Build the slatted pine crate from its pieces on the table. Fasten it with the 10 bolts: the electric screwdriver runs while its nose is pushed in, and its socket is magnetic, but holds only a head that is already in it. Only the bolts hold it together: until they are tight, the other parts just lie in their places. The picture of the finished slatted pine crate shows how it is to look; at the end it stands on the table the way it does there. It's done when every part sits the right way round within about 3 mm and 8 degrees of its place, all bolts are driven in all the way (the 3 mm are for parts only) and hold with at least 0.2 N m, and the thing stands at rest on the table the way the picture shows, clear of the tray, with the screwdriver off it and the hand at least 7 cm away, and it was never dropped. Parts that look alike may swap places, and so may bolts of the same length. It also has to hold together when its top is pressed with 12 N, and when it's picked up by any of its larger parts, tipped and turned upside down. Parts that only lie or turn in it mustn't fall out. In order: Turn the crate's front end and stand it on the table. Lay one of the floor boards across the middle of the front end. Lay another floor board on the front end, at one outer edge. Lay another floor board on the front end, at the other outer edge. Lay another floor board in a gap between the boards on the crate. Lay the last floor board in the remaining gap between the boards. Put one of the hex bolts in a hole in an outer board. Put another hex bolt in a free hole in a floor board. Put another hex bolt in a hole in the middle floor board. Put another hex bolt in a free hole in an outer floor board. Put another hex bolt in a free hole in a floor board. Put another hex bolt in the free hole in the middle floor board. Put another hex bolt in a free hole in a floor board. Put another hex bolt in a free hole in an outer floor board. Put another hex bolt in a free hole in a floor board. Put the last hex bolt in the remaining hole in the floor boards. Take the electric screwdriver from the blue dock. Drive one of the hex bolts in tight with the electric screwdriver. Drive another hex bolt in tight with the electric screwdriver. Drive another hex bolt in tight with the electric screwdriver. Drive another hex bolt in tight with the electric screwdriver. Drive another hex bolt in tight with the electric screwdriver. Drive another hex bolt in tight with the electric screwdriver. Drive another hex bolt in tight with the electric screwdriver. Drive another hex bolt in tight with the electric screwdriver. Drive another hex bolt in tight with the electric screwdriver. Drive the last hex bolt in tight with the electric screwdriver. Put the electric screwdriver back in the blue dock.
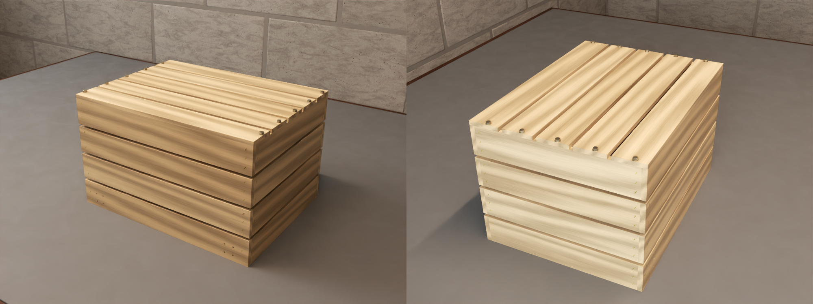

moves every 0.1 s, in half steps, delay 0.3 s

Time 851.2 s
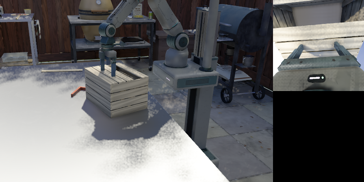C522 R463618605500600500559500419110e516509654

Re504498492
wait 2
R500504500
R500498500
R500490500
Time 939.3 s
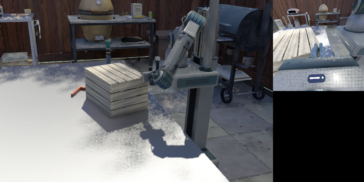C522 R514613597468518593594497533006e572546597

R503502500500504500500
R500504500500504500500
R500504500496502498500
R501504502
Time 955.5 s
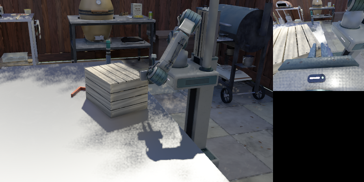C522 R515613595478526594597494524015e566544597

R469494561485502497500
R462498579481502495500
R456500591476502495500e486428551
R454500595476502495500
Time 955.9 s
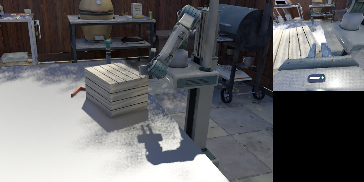C522 R514607594479530593597494524018e566538600

R456500591476502495500
R458502590475502494500
R458502590475504494500
R456502591476504495500e474450562
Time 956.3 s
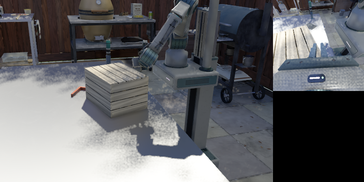C522 R505607615482546587597496523013e562523611

R458504593476504495500
R458504593475504497500
R456504591475504497500
R455508590476504495500
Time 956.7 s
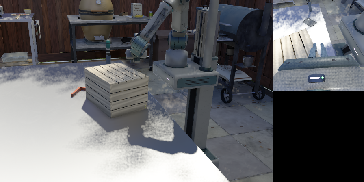C522 R496608634486561578598496521013e556511625

R455510590478504497500e470474556
R452514589475504497500
R454522588475504497500
R454530585475504497500
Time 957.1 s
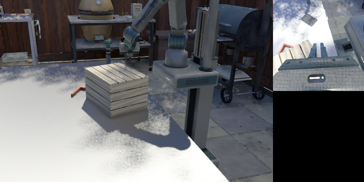C522 R487609654490575565598497518013e550502639

R457538583475504497500
R461544580473504498500
R462552579473506498500
R465560577474506499500
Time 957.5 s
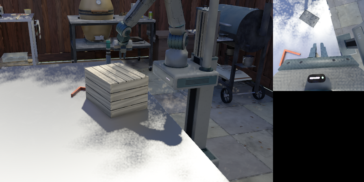C522 R477614673494586551599498515013e541499650

R465568572476504498500
R465572567476504498500
R466574564474504499500
R467574563474504499500
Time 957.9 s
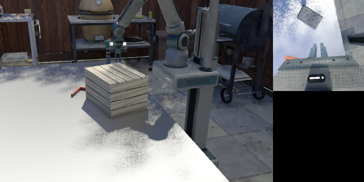C522 R469625691496594533599500511013e526502659

R472574562474504499500
R474572555476504498500e438550600
R477562545480504497500
R480550530484504499500
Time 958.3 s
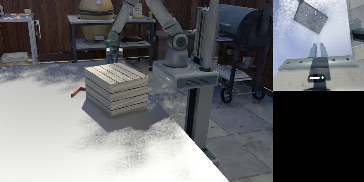C522 R462641705498599516600500508013e508510676

R488538517
R494528509496500501500
R498518501
R501512502
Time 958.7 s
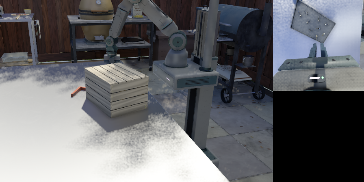C522 R457655715500600502600500505013e497520695

R500508500
hold
R497502500
hold
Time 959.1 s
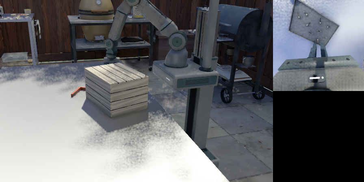C522 R456659716499600500600501505013e495523699

R500500500
hold
hold
hold
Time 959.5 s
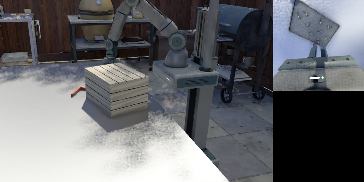C522 R456660716499600500600501505013e494524699

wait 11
R499502506
R500504513500502500500
R499508521500504500500
R498512527500506500500
R499514521
R498514511
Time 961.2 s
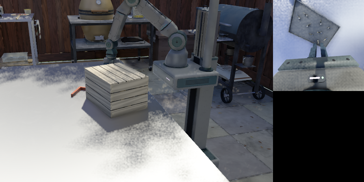C522 R456660718499600500600501504013e494524700

R500512503
R498510501
hold
R500502500
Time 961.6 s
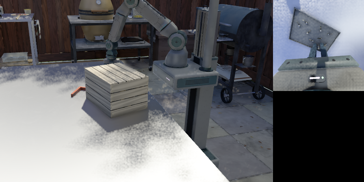C522 R456663722499600500600501502013e493526703

hold
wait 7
R500502500500502500487
hold
R500502500
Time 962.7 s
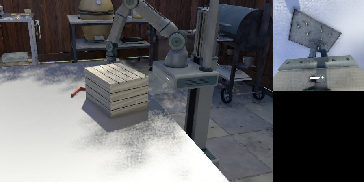C522 R456664722499600500600501502013e492527703

hold
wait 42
R500496500
R500486500
R502468493503498500500
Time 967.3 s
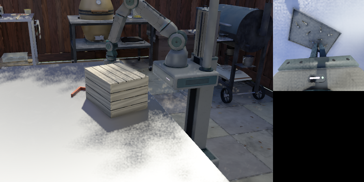C522 R456664722499600500600501501006e492527703

R508450481507496502500
R515440463512494503500
R523436447520494503500
R525434433524492505500
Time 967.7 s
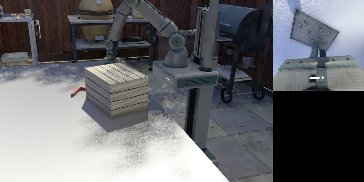C522 R456660721499600501600501502006e494525702

R527434429524490505500
R525434431524490505500
R524434429525492503500e576470379
R523432427525492503500
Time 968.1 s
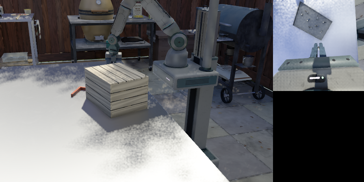C522 R460646709495599515600504508006e503514683

R521432429524492505500
R521430431524490505500e592482420
R521428429524490505500
R524428426526492505500
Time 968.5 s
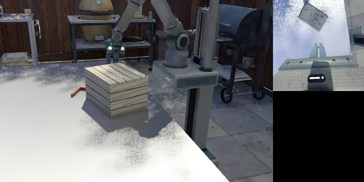C522 R465631693491594532599505515006e518506659

R526430425526492505500
R526434422526490505500
R528442421525490506500
R528450418526490508500e567510462
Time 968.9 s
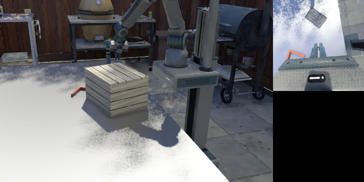C522 R469618680486588544597505522006e538502645

R530456414527490509500
R531464409527490509500
R530472407526492508500
R527480404524492509500e548542438
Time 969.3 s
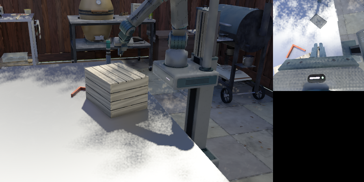C522 R476604660477577560595504531006e554502638

R529490400526490511500
R532498400524490512500
R530502401524490512500
R527508404521490511500e537566439
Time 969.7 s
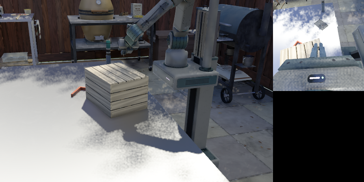C522 R482598640468562571592504538006e565508627

R527514404521490511500
R527516404521490511500
R527514407521490511500
R530512407521490511500e525578453
